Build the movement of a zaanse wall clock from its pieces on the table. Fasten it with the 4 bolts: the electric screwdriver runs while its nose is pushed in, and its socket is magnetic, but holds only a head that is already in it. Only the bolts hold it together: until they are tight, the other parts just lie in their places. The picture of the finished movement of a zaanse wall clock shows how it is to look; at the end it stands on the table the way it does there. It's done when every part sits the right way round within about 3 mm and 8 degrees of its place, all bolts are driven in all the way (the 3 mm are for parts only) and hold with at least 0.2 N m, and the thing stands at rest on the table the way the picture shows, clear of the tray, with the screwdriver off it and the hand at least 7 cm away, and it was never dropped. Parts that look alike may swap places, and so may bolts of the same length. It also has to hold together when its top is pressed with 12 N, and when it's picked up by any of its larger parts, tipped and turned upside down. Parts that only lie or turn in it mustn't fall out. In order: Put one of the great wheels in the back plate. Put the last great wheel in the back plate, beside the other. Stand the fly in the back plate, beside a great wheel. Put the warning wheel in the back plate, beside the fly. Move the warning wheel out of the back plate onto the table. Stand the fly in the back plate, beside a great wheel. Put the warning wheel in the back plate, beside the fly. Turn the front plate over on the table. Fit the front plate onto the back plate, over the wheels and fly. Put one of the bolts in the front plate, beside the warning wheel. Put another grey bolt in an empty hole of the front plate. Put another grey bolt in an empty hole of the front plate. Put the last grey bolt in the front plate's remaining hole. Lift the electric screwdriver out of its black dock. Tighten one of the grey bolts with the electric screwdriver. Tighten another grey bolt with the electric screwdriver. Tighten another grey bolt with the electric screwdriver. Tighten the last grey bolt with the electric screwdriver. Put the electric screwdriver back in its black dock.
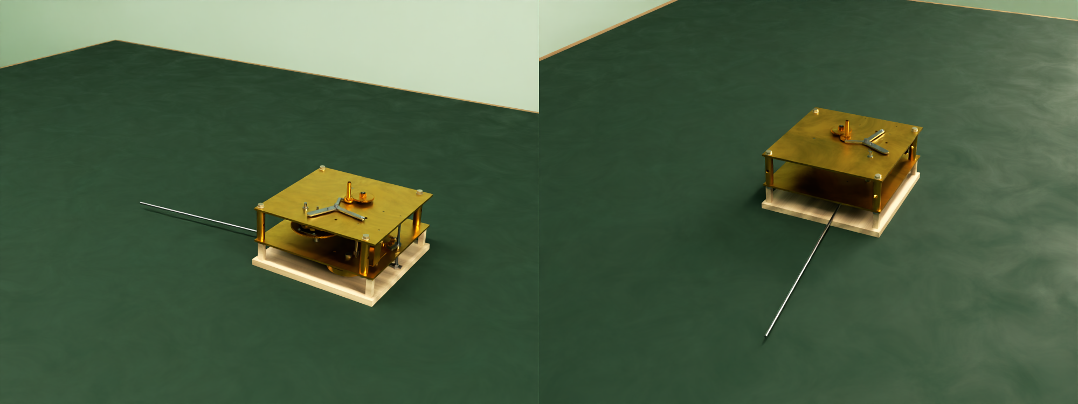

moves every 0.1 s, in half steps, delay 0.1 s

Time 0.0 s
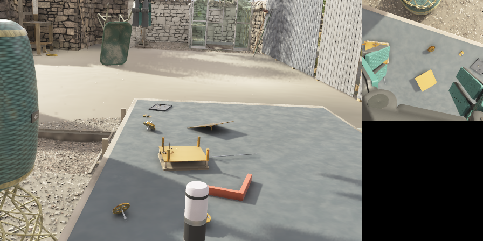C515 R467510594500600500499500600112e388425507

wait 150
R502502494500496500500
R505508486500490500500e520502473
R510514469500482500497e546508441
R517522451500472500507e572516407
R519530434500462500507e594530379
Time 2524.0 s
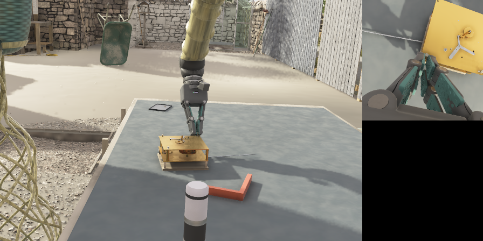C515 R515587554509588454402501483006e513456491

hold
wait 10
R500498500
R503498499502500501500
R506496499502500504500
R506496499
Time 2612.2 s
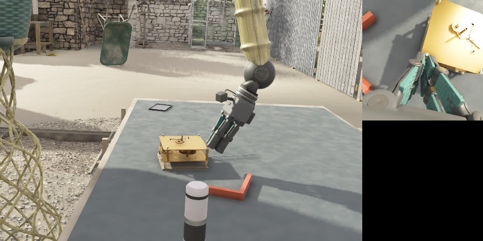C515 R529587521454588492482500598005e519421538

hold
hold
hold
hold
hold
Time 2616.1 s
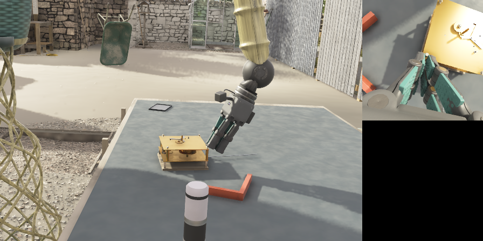C515 R529587520456589491483501599005e519421538

hold
hold
hold
hold
hold
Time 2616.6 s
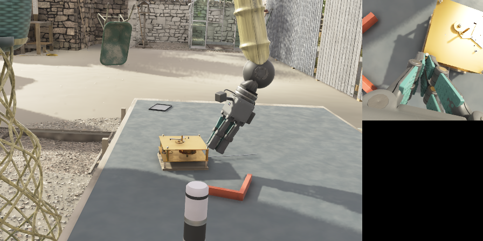C515 R529587520456589491484501599005e519421538

hold
hold
hold
hold
hold
hold
hold
R498500500
hold
R500502500
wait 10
R500500500
R500498502502500496500
R500496502
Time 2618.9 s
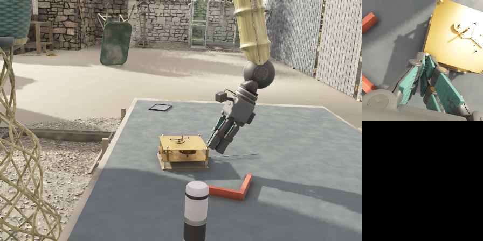C515 R529587520455589491484501599005e519421538

hold
hold
hold
hold
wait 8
R498502500498498504500
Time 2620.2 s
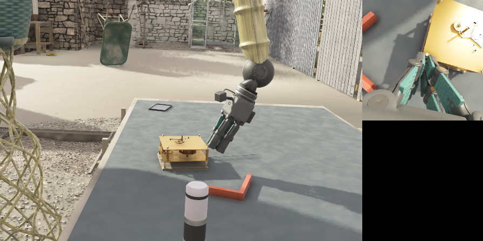C515 R529586520457590492484501599005e519420537

R498504500497498508500
hold
hold
hold
hold
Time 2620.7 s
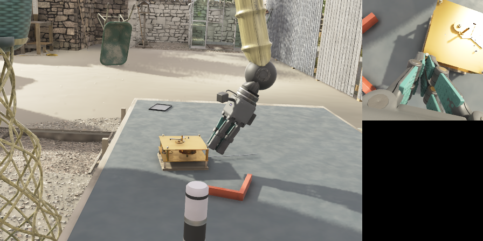C515 R529587520453588490483502598005e519422539

hold
hold
hold
hold
hold
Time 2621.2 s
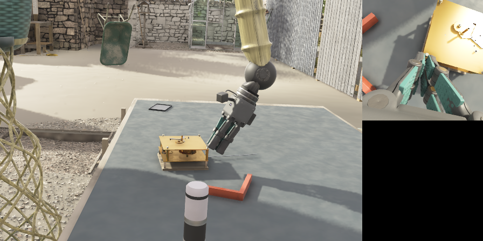C515 R529587520453588490483502598005e519422539

hold
hold
hold
R500500500
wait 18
R500500500504502496500
R500500502505504491500
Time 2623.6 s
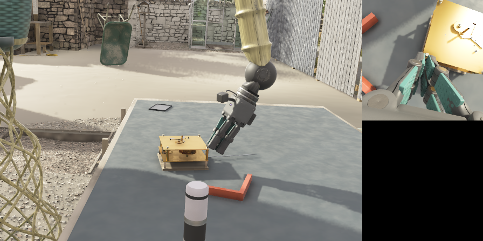C515 R529587520453588491483501599005e519422539

R498500502505502493500
hold
hold
hold
hold
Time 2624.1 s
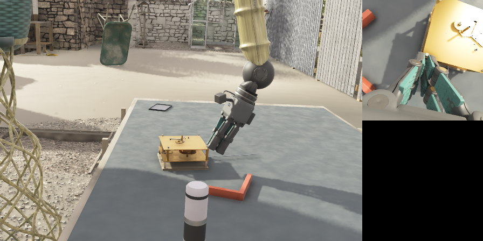C515 R529587520457590494484499599005e519421535

hold
hold
hold
hold
hold
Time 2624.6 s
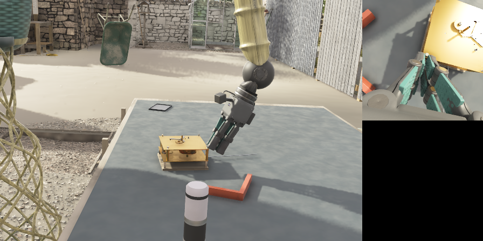C515 R529587520457590494484499599005e519421535

hold
hold
hold
hold
hold
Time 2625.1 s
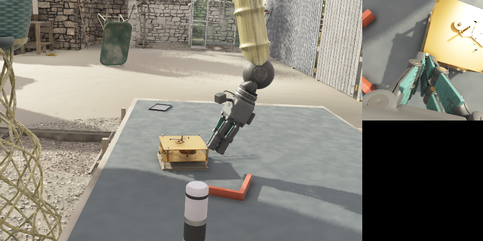C515 R529587520457590494484499599005e519421535

hold
R500498500500500500514
R500498500500500500506
hold
hold
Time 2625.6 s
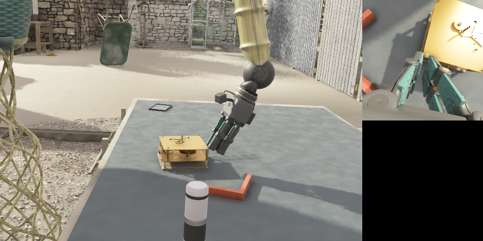C515 R529587520457590494484499599011e519421535

hold
hold
hold
hold
hold
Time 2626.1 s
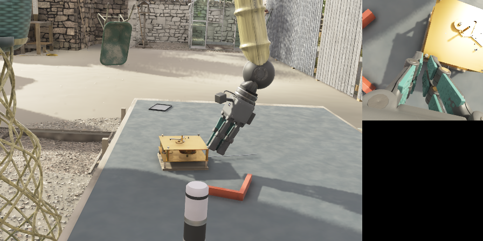C515 R529587520457590494484499599012e519421535

hold
hold
hold
hold
hold
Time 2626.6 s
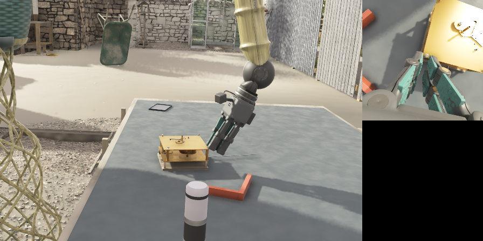C515 R529587520457590494484499599012e519421535

hold
hold
hold
hold
R500494500
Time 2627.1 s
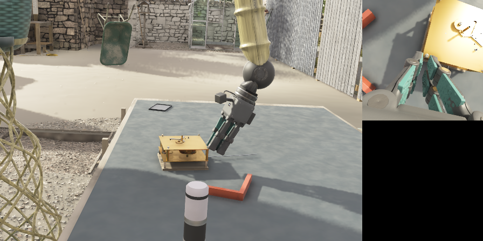C515 R529587520457590494484499599012e519421535

R500486500
R500480500
R500474500
R498474500
R496478500
